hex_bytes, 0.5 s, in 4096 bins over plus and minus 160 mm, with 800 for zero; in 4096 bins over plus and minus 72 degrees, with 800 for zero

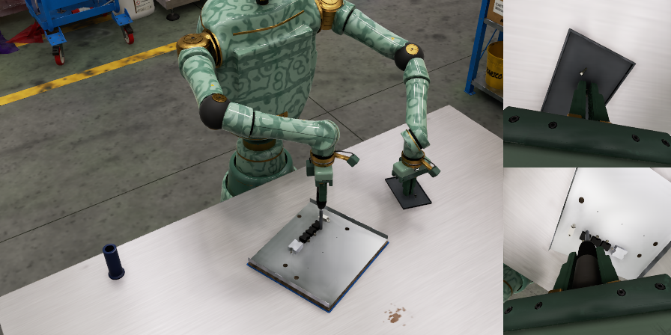R 136 1218 1329, 0 100 0, -1 0 -100, 29. L 427 1365 1483, 0 100 0, -90 0 -43, 6. Base. Camera 1380, -4 64 77, 100 5 0

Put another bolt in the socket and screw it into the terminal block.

7FA80780F800800800FF3800800800800800800FFF800800800
